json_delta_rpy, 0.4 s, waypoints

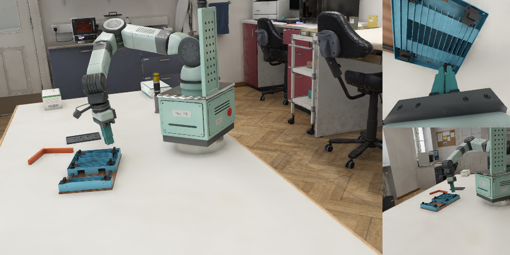R 246 253 841, -6 -11 -99, 88 -47 0, 6. Camera -783 1411 1347, 48 -83 -30, -87 -48 -6

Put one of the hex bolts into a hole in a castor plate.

{"arm": {"position": {"x": 3.2, "y": 8.3, "z": -23.2}, "rotation": {"roll": -0.8, "pitch": 0.0, "yaw": 0.0}, "grip": 0.00}}
